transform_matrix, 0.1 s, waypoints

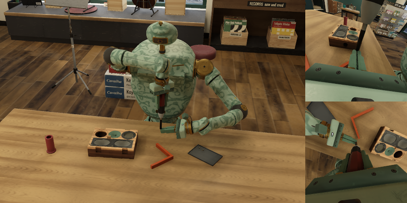R 510 50 247, 1 0 -100, 61 -79 0, 31. L 510 62 96, 0 -97 -24, -100 0 0, 2. Base. Camera 1923 235 1089, -85 -14 -50, -16 99 1
right matrix: 0.791 0.612 0.009 0.510 0.612 -0.791 0.002 0.050 0.009 0.004 -1.000 0.247; gripper: 0.031
left matrix: 0.004 -1.000 -0.001 0.510 -0.242 0.000 -0.970 0.062 0.970 0.004 -0.242 0.096; gripper: 0.002
base: 0.000 0.000 0.000

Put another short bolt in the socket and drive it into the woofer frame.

right matrix: 0.798 0.602 0.013 0.510 0.602 -0.798 0.012 0.049 0.018 -0.002 -1.000 0.248; gripper: 0.021
left matrix: 0.006 -1.000 0.001 0.510 -0.241 -0.002 -0.971 0.061 0.971 0.005 -0.241 0.097
